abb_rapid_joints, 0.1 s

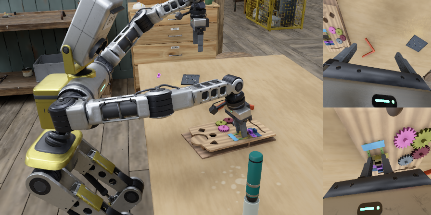R joints 97 1 -102 40 -80 74 14, 631 -21 47, 23 10 -97, -42 91 0, 26. L joints 135 40 -109 67 -63 113 -145, 470 302 295, 1 1 -100, -16 99 1, 110. Torso joints 227. Base. Camera 447 -1137 691, -9 90 -43, 100 8 -4
T_ROB_R: MoveAbsJ [97.1,0.8,-101.9,40.3,-80.0,73.9,14.0], vmax, fine, tool0;
T_ROB_R: g_MoveTo 25.9;
T_ROB_L: MoveAbsJ [134.6,40.3,-109.4,66.7,-63.5,112.8,-144.9], vmax, fine, tool0;
T_ROB_L: g_MoveTo 110.0;
Set_torso [227.4];
Set_base [0.0,0.0,0.0];

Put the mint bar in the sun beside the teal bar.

T_ROB_R: MoveAbsJ [97.1,0.8,-101.9,40.2,-80.1,73.9,13.9], vmax, fine, tool0;
T_ROB_L: MoveAbsJ [137.0,47.7,-113.2,74.6,-64.1,110.6,-136.2], vmax, fine, tool0;
